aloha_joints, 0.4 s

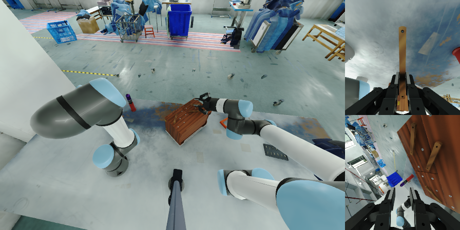R joints 8 -15 139 175 51 -87, 440 -75 315, 50 72 -49, -66 -6 -75, 30. L joints -56 -9 128 88 74 36, 364 513 146, -4 -56 -83, 99 8 -10, 11. Camera -87 11 856, 60 9 -80, 15 -99 0
[-0.985, -0.157, 2.228, 1.538, 1.288, 0.621, 0.13, 0.146, -0.254, 2.421, 3.056, 0.887, -1.520, 0.35]

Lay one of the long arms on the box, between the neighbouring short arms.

[-0.795, -0.089, 2.126, 1.282, 1.141, 0.794, 0.01, 0.072, -0.144, 2.499, 3.462, 0.702, -1.554, 0.35]
